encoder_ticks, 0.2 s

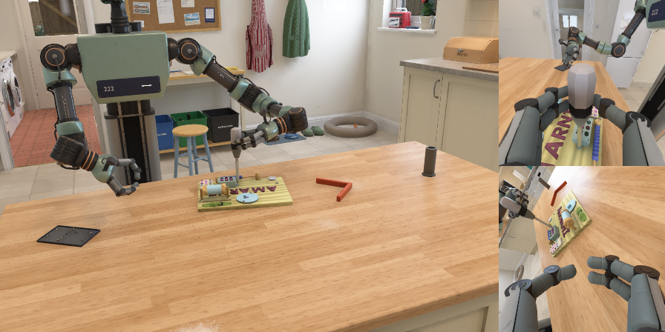R joints 17 -3 92 55 -102 66, 501 -29 107, -1 82 -57, 65 -42 -63, 14, tips 0 -16 130, 12 15 131, -12 15 130. L joints 5 50 80 126 -97 -3, 432 323 177, 1 -97 -23, -100 -1 0, 27, tips 0 21 144, 12 -23 146, -12 -23 146. Torso joints 672. Base. Camera 1845 -94 617, -89 29 -34, 32 95 -4
2245,2019,3097,2669,889,2794,14,0,-16,130,12,15,131,-12,15,130,2108,2617,2954,3486,947,2011,27,0,21,144,12,-23,146,-12,-23,146,672,0,0,2048

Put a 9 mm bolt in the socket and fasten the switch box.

2245,2019,3097,2670,889,2794,14,0,-16,130,12,15,131,-12,15,130,2108,2615,2951,3483,945,2009,13,0,-9,130,12,3,136,-12,3,135,672,0,0,2048
